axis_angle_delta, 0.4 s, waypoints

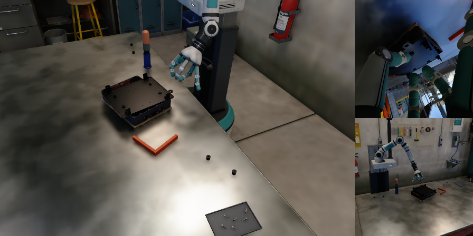R 415 488 133, 66 12 -74, 73 13 67, 31, tips 0 -24 146, 110 -36 132, 14 19 147, -14 19 147, -112 -37 130. Base. Camera 868 1422 773, -33 -68 -65, -91 42 2

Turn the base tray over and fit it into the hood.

position: 0.1 -0.1 -0.6; rotation: 0.00 -1.00 0.00 2.2; gripper: 3.2; thumb: 0.0 0.0 0.0; index: 0.2 -0.1 -0.3; middle: 0.0 0.0 0.0; ring: 0.0 0.0 0.0; little: -0.1 -0.1 -0.1
base: 0.0 0.0 0.0
